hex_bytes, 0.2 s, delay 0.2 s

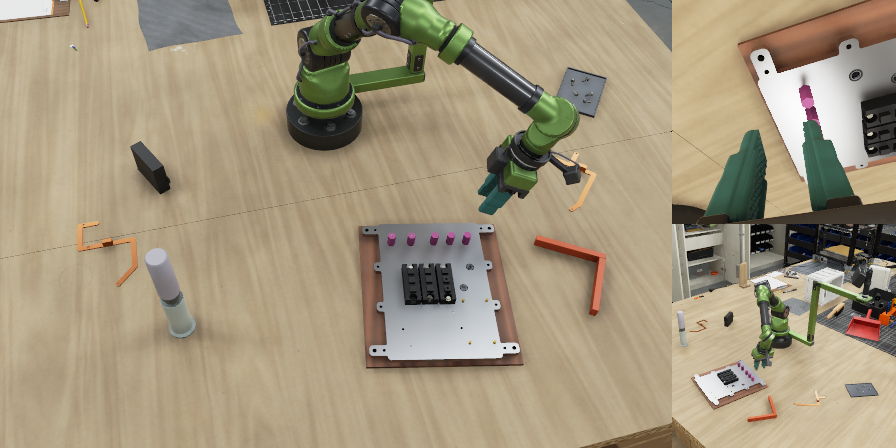R 281 911 753, -31 95 3, -10 0 -99, 30. Camera 1033, 0 79 61, 100 0 0

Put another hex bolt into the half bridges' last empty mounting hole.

9756B27706D87FC486A61
